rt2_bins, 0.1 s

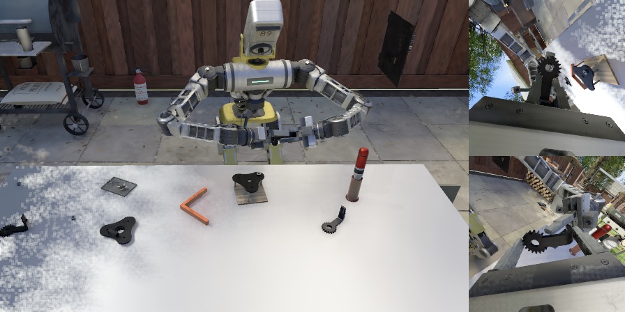R 428 -7 946, -26 92 -28, 65 38 65, 97. L 435 11 949, -27 -92 -27, 70 0 -71, 20. Base. Camera 1549 -380 1685, -80 15 -58, 18 98 1

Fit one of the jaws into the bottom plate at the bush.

0 128 128 128 128 128 128 53 128 128 128 128 128 128 178 128 128 128
